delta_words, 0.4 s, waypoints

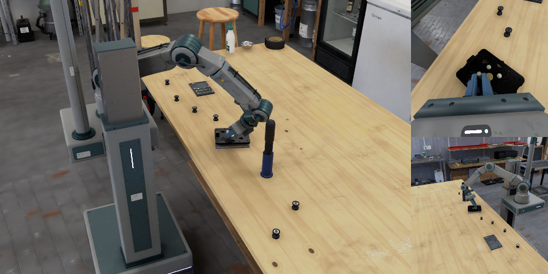R 91 954 1519, -49 74 46, 66 -2 75, 11. Base. Camera 1006, -1 54 84, 100 1 0

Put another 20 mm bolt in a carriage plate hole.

R right 2 tipaway 0 close 11 B500500500
